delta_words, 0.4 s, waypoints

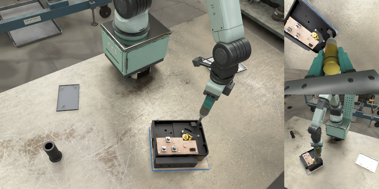R 284 590 429, 7 100 -2, 57 -2 82, 33. Camera 829, 6 80 60, 100 -8 0

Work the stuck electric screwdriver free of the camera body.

R left 4 down 10 near 1 tipaway 2 tipright 1 close 33
